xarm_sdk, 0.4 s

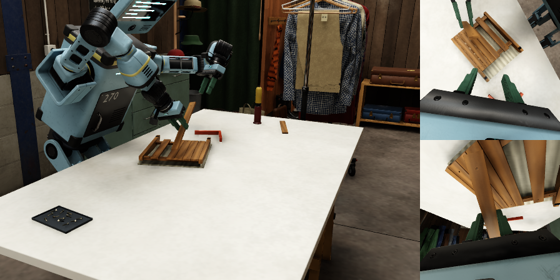R 452 -42 903, 23 60 -76, -97 7 -24, 29. L 444 191 1012, -18 -49 -85, -82 55 -14, 54. Base. Camera 1225 -1442 1328, -40 87 -29, 91 42 2
right.set_servo_cartesian([452.5, -42.2, 903.5, -162.6, 37.0, -83.3])
right.set_gripper_position(227)
left.set_servo_cartesian([444.4, 190.7, 1012.4, -170.6, -30.1, -128.5])
left.set_gripper_position(420)
base.move(0.0, 0.0, 0.0)

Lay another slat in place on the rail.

right.set_servo_cartesian([441.0, -42.1, 899.8, -164.1, 31.5, -82.0])
right.set_gripper_position(180)
left.set_servo_cartesian([443.2, 208.4, 1013.1, -171.8, -24.2, -129.3])
left.set_gripper_position(428)
base.move(0.2, -0.1, 0.0)
